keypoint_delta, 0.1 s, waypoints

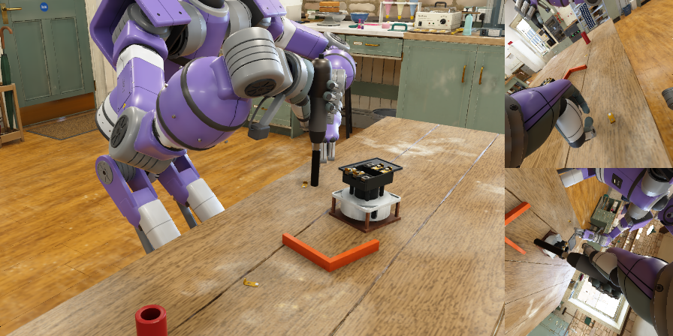R 153 199 776, 92 35 16, -21 11 97, 0, tips 64 97 79, 21 34 79, 6 30 68, -11 29 66. L 163 442 1166, -1 100 -6, 19 6 98, 2, tips 17 -35 106, 18 -59 108, 7 -44 74, -10 -40 66. Base. Camera 1254, 0 36 93, 100 0 0

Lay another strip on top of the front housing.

R499518500500500500500500500t500499501i500500497m500502497r500502495 L484520512500499494501500503t500499500i500500500m500500500r500500499 B500500500
